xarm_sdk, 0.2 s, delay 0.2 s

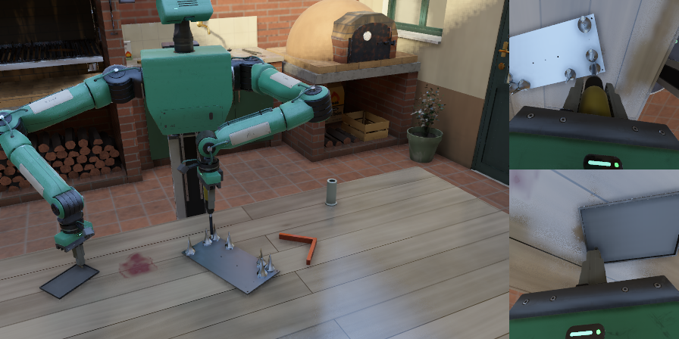R 488 -426 786, 0 0 -100, 72 -69 0, 0. L 464 4 923, 0 -4 -100, -99 -15 1, 34. Base. Camera 1768 -149 1637, -88 21 -42, 24 97 -2
right.set_servo_cartesian([487.5, -425.6, 785.8, -179.9, 0.0, 46.5])
right.set_gripper_position(0)
left.set_servo_cartesian([464.3, 3.8, 922.7, 179.6, -2.1, -81.1])
left.set_gripper_position(263)
base.move(0.0, 0.0, 0.0)

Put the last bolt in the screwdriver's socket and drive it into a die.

right.set_servo_cartesian([489.3, -425.2, 780.9, -180.0, 0.0, 46.5])
left.set_servo_cartesian([463.7, 3.9, 919.7, 179.6, -2.1, -81.1])
left.set_gripper_position(3)
